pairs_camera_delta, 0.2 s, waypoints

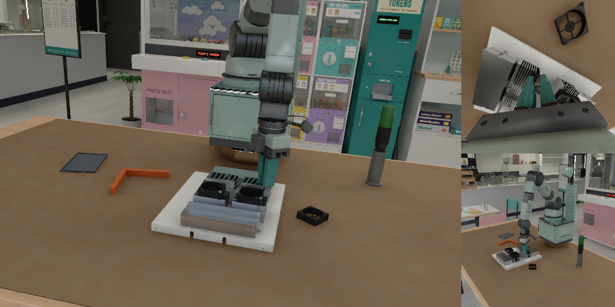R 86 63 900, -7 94 33, 45 32 -83, 14. Camera 428, 7 -94 -33

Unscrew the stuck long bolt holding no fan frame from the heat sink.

position x=+0 y=-5 z=-2 rotation rx=+0.0 ry=+0.0 rz=-0.1
